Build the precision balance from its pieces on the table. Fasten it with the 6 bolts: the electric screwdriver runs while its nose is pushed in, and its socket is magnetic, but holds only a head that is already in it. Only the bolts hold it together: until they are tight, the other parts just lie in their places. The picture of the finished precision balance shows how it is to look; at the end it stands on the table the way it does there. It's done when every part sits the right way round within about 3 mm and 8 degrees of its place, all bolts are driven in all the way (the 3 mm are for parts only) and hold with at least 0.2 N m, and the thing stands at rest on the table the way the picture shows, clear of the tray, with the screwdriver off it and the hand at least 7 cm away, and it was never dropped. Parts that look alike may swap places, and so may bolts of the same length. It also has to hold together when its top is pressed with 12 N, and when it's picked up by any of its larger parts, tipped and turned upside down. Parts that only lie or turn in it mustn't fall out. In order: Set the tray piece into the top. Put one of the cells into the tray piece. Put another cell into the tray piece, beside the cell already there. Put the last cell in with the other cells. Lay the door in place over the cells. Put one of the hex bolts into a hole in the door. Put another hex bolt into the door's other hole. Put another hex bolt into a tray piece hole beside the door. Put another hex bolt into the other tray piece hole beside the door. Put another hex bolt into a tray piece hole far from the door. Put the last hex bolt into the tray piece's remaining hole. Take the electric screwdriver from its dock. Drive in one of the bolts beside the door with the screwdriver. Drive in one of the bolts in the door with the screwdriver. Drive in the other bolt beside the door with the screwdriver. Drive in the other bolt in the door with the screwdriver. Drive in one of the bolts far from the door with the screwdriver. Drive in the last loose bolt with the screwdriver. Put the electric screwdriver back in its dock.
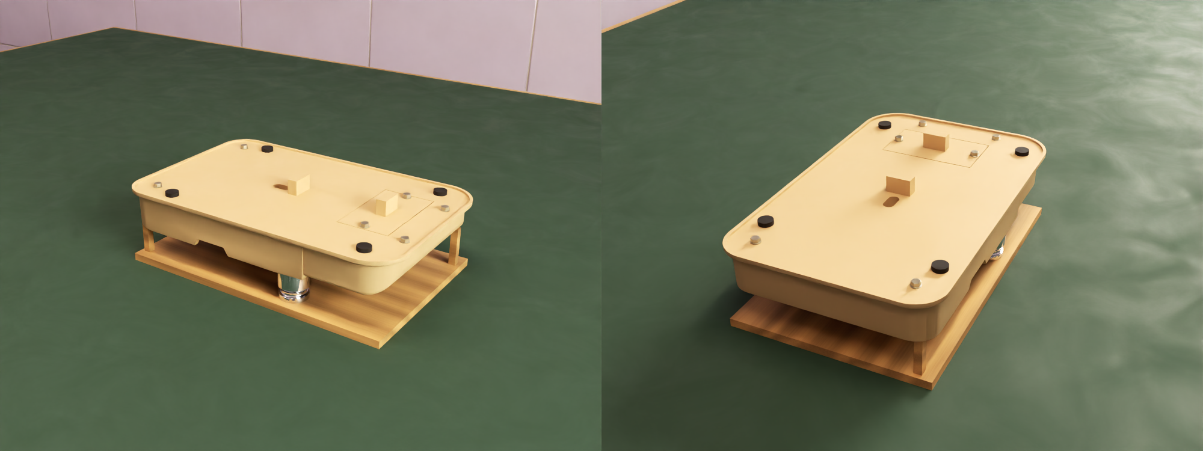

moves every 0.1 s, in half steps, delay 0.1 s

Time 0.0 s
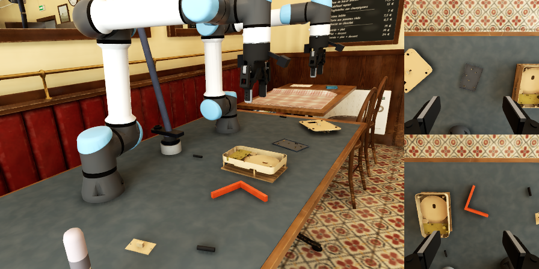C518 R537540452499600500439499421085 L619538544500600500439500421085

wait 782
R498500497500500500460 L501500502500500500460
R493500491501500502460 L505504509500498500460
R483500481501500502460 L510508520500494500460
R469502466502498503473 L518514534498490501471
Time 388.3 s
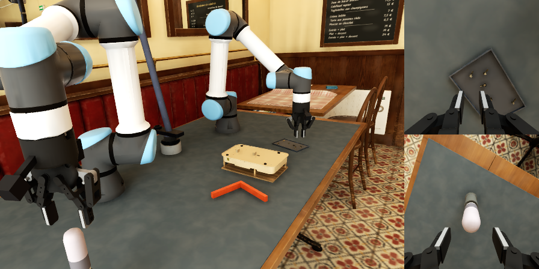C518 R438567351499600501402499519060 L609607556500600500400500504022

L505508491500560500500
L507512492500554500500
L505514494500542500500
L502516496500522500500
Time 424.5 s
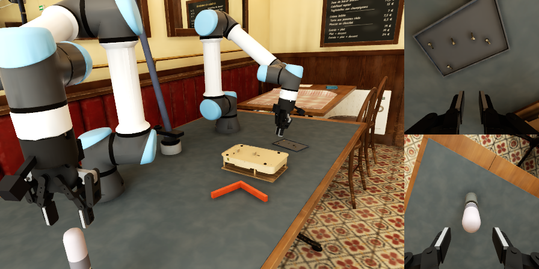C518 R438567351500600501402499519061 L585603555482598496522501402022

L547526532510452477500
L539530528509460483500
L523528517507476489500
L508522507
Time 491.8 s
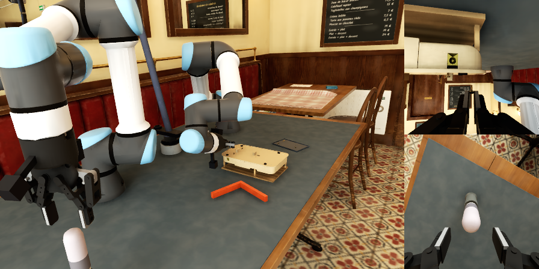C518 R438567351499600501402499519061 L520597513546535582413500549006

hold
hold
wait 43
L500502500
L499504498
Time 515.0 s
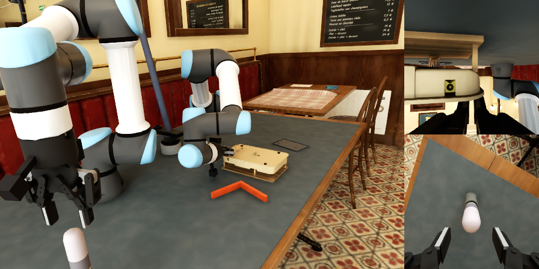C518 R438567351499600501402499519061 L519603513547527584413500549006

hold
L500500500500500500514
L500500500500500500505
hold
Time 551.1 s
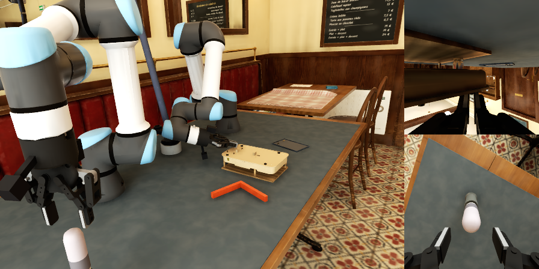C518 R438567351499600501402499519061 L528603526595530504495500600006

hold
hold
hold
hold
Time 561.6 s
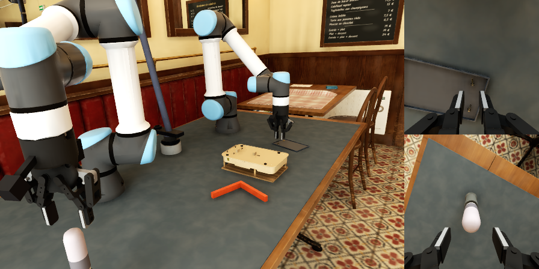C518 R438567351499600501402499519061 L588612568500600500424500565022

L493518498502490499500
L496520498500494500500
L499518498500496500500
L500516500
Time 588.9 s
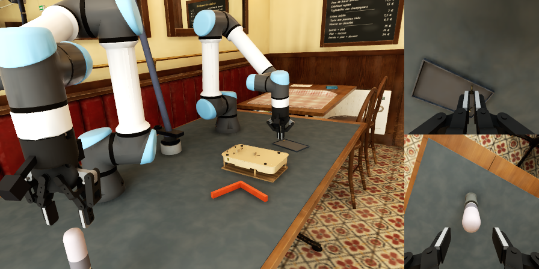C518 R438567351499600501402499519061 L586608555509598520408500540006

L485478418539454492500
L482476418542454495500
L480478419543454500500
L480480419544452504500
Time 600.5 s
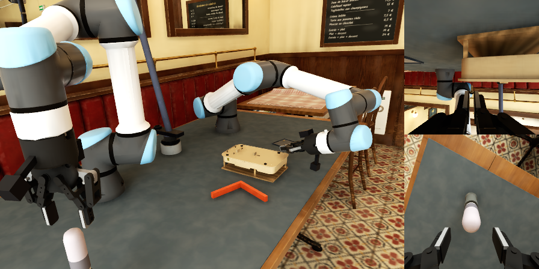C518 R438567351499600501402499519061 L574600499442536573421500438006

L502508499
L502506499
L500504500
hold
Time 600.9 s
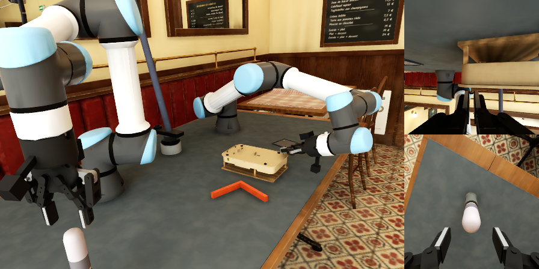C518 R438567351499600501402499519061 L574601498442536573421500438006

L500502500
L500502500503500500500
L502504499504500502500
L502504499506500505500
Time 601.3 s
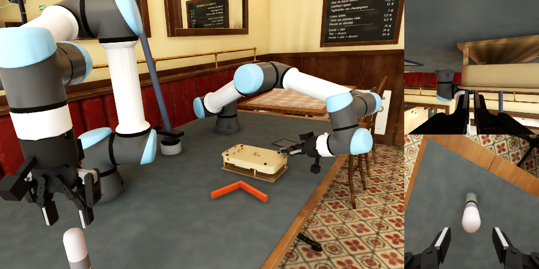C518 R438567351499600501402499519061 L574602498442535574421500438006

L502504499508500507500
L502504499508500507500
L502502499506500505500
L500502500505500504500
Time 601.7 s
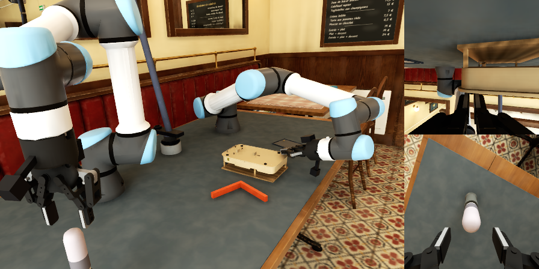C518 R438567351499600501402499519061 L574603498441530575421500438006

hold
hold
hold
hold
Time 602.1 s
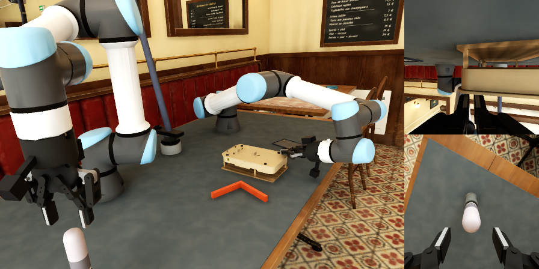C518 R438567351499600501402499519061 L574603498440527576421500438006

hold
hold
hold
hold
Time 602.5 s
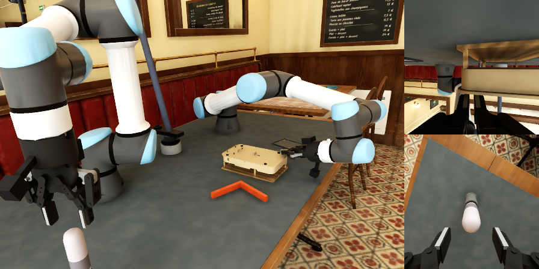C518 R438567351499600501402499519061 L574603498441527576421500438006

hold
hold
hold
hold
hold
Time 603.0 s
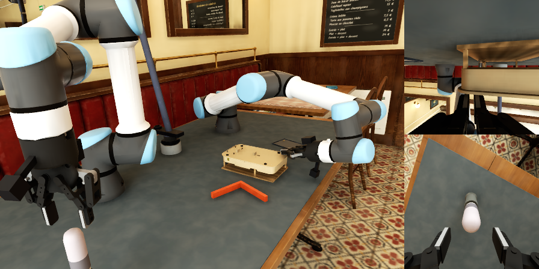C518 R438567351499600501402499519061 L574603498441527576421500438006

hold
hold
hold
hold
hold
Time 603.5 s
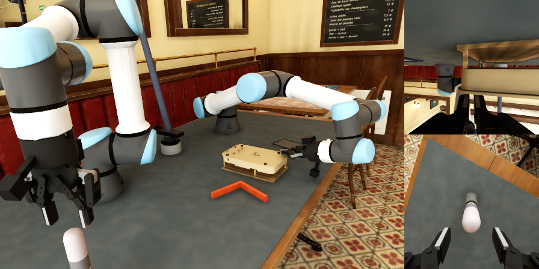C518 R438567351499600501402499519061 L574603498441527576421500438006

hold
hold
hold
hold
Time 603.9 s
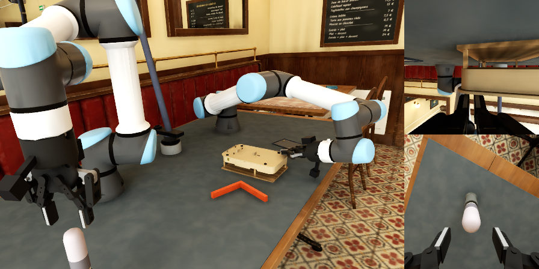C518 R438567351499600501402499519061 L574603498441527576421500438006

hold
hold
hold
hold
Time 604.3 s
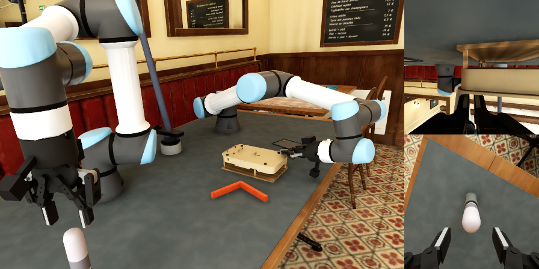C518 R438567351499600501402499519061 L574603498441527576421500438006

hold
hold
hold
hold
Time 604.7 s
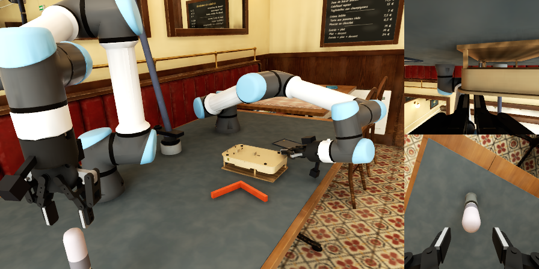C518 R438567351499600501402499519061 L574603498441527576421500438006

hold
hold
hold
hold
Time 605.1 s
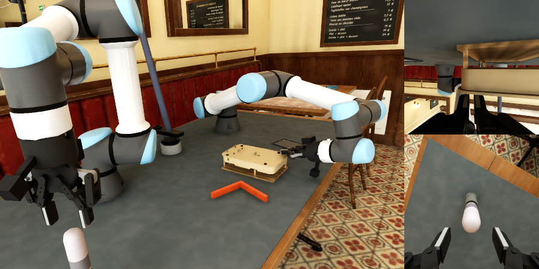C518 R438567351499600501402499519061 L574603498441527576421500438006

hold
hold
hold
hold
hold
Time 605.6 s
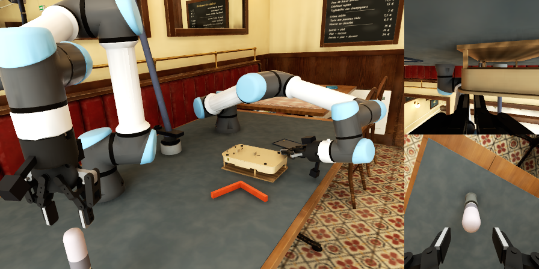C518 R438567351499600501402499519061 L574603498441527576421500438006

hold
hold
hold
hold
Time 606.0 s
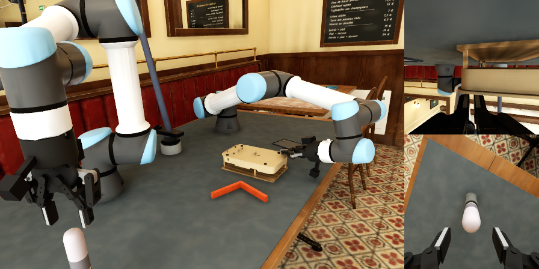C518 R438567351499600501402499519061 L574603498441527576421500438006

hold
hold
hold
hold
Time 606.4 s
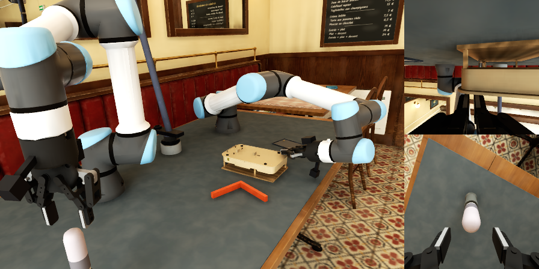C518 R438567351499600501402499519061 L574603498441527576421500438006

hold
hold
hold
hold
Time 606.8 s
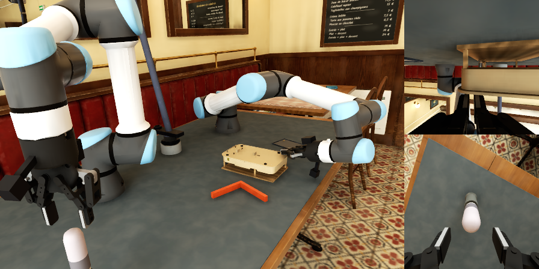C518 R438567351499600501402499519061 L574603498441527576421500438006

hold
hold
hold
hold
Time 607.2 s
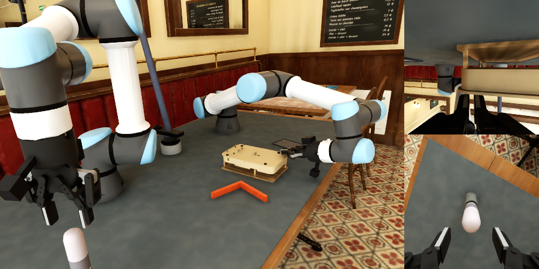C518 R438567351499600501402499519061 L574603498441527576421500438006

hold
hold
hold
hold
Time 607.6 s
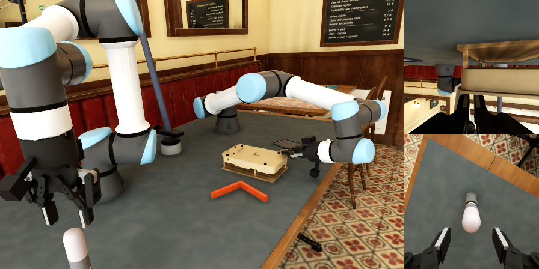C518 R438567351499600501402499519061 L574603498441527576421500438006

hold
hold
hold
hold
hold
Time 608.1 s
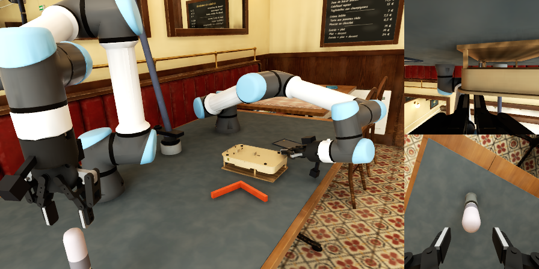C518 R438567351499600501402499519061 L574603498441527576421500438006

hold
hold
hold
hold
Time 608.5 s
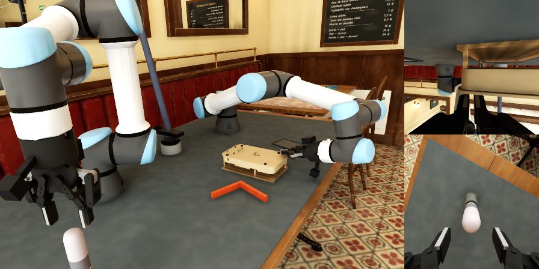C518 R438567351499600501402499519061 L574603498441527576421500438006

hold
hold
hold
hold
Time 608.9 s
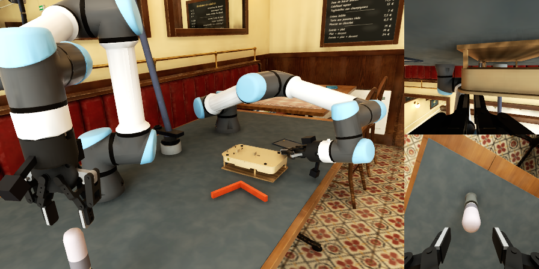C518 R438567351499600501402499519061 L574603498441527576421500438006

hold
hold
hold
hold
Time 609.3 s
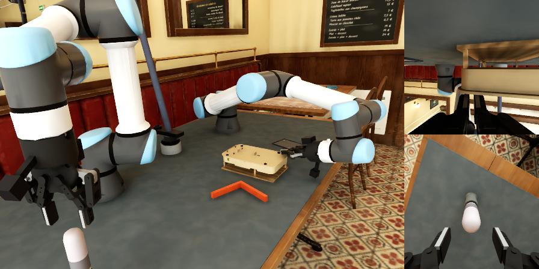C518 R438567351499600501402499519061 L574603498441527576421500438006

hold
hold
hold
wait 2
L500500500500500500514
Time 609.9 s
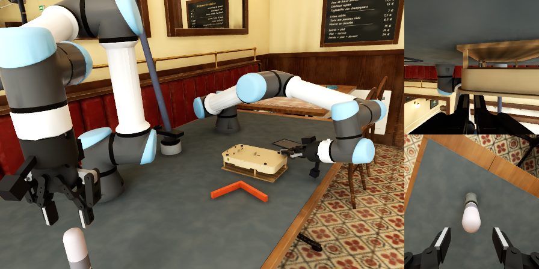C518 R438567351499600501402499519061 L574603498441527576421500438006

L500500500500500500505
hold
L500494500
L500484500500500500510
